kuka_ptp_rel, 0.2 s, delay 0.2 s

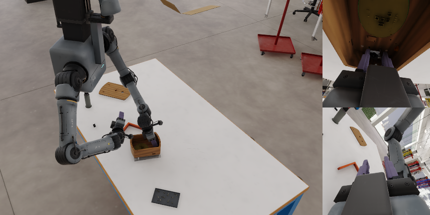R joints 17 53 -71 114 -29 29 -50, 196 -8 1013, -22 97 -10, 35 18 92, 46. L joints 19 10 -60 82 -22 -81 -75, 410 8 824, 28 14 -95, -42 91 1, 37. Torso joints 569. Base. Camera 693 -1348 2277, -14 76 -64, 98 20 3

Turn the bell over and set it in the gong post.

L: PTP_REL {A1 0.00, A2 0.13, A3 0.06, A4 0.00, A5 -0.04, A6 0.12, A7 -0.02}
L: GRIP(0.0)
